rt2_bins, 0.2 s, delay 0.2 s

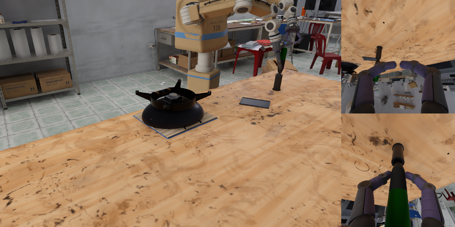R 515 -54 147, 32 7 -94, -18 98 1, 26, tips 0 -22 146, 0 21 146. L 519 243 222, 32 -56 -77, 87 50 0, 5, tips 0 11 130, 0 -11 130. Base. Camera 789 -1618 542, -50 75 -43, 83 55 0

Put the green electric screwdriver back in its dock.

0 128 127 125 128 128 128 231 128 128 128 128 128 128 128 128 128 128 128 128 244 128 128 128 128 128 128 128 128 128
